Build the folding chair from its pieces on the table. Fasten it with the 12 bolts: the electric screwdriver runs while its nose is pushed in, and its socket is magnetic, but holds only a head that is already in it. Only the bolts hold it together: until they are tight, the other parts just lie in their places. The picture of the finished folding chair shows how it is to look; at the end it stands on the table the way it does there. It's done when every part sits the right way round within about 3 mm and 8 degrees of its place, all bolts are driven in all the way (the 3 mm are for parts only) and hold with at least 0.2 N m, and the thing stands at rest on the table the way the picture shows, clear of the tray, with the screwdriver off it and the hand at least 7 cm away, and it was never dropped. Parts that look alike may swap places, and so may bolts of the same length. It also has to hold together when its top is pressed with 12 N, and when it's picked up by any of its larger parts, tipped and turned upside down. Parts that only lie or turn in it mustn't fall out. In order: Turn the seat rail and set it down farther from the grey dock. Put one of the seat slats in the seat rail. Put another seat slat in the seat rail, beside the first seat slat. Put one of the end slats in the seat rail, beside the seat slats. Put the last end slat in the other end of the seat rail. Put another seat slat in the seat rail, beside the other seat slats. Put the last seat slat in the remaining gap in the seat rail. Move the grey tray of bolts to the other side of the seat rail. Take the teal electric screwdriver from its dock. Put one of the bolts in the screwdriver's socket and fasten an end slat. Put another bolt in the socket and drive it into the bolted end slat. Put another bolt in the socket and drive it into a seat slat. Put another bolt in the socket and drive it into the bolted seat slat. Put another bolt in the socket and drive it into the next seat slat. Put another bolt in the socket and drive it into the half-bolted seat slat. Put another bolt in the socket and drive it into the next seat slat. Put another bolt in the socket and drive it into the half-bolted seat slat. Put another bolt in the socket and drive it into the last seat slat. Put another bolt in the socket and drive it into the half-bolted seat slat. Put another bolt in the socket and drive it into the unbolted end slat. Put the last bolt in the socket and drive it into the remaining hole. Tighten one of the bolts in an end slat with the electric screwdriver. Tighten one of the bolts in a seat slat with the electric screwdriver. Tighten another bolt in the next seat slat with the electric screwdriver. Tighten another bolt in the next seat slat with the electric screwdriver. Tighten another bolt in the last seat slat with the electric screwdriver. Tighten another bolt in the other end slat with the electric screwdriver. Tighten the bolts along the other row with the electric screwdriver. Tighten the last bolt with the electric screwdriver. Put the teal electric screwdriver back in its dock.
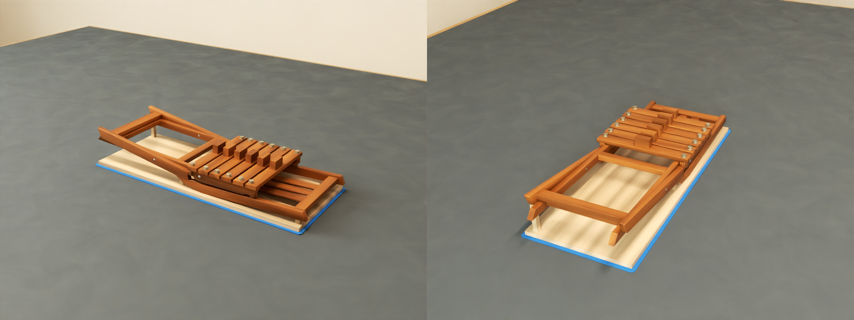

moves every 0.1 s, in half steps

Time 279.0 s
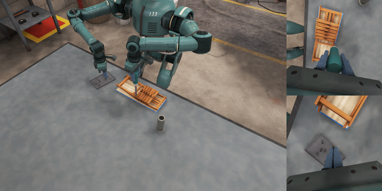C550 R444719476515599493512491401002e395656542 L490689442501600500444501417034e564629436

R598462464491534460500 L500508500e500498500
R606476462493536456500
R611488458494536452500
R613502459497536449500
R610508460499534449500 L500508500
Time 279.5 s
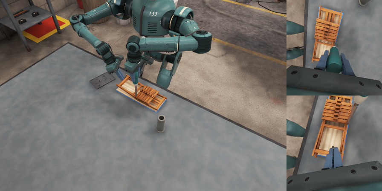C550 R472715466548585479476490403002e399662536 L490690442501600500444501417034e564628436

R604518461500530451500
R592528463501524460500
R575538468501518470500
R553540475501512480500 L500508500
R536538480500506490500
